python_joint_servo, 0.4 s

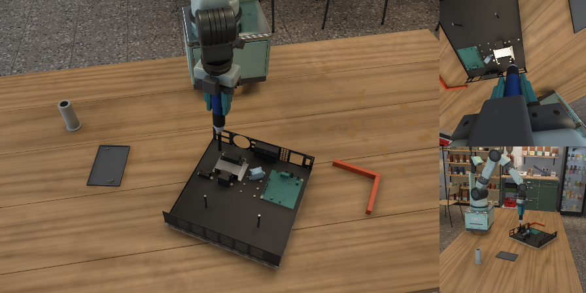R joints 23 22 18 123 -11 37 35, 380 -78 244, -2 0 -100, -53 -85 1, 32. Camera 1050 -164 892, -64 8 -76, 15 99 -2
arm.servo_j([0.401, 0.383, 0.322, 2.148, -0.190, 0.649, 0.617])
arm.gripper.move(0.032)

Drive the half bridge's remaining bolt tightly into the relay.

arm.servo_j([0.389, 0.396, 0.318, 2.150, -0.196, 0.635, 0.631])
arm.gripper.move(0.001)
